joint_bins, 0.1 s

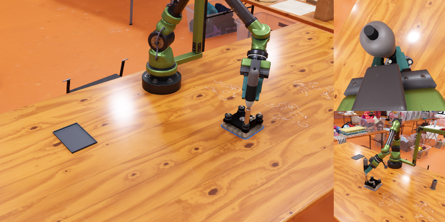R joints -31 23 -12 105 -62 58 87, 464 36 158, 40 -51 -76, -79 -62 0, 33. Camera 1199 -852 815, -68 50 -54, 59 81 1

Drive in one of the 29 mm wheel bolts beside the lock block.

128 128 128 128 128 128 128 0
